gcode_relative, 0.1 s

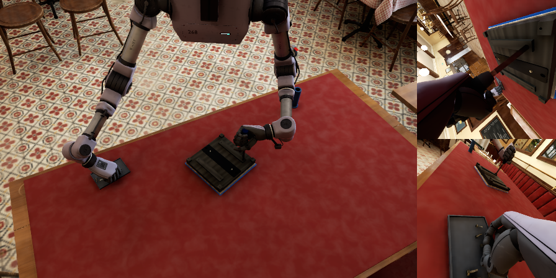R 426 -395 0, 0 -1 -100, 1 100 -1, 0, tips 15 40 108, 21 51 109, 5 43 70, -11 40 63, -27 38 57. L 353 126 169, 76 -63 -16, 65 73 19, 0, tips 35 -63 104, 21 -38 67, 5 -37 68, -11 -33 64, -26 -30 60. Base. Camera 1161 96 1205, -63 -6 -77, -9 100 0

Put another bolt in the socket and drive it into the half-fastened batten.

T1 G91 G1 X0.0 Y0.0 Z2.0
T2 G91 G1 X0.0 Y0.0 Z4.0
